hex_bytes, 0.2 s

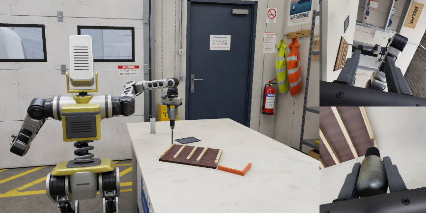R 79 338 1546, 1 100 0, -90 1 44, 35. L -539 330 1658, 98 0 19, 0 -100 0, 40. Base. Camera 1301, 0 17 98, 100 0 0

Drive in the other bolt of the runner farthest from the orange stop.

8007FF807800800800C54800800800800800800A2D800800800
